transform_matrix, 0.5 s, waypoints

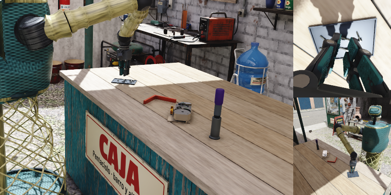R 686 118 67, 7 4 -100, -48 88 0, 17. Base. Camera -347 -1968 643, 48 83 -30, 87 -48 6
matrix: -0.874 -0.480 0.068 0.686 -0.479 0.877 0.037 0.118 -0.077 0.000 -0.997 0.067; gripper: 0.017
base: 0.000 0.000 0.000

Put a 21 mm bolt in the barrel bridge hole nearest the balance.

matrix: -0.509 -0.835 0.210 0.689 -0.771 0.550 0.321 0.117 -0.383 0.001 -0.924 0.069
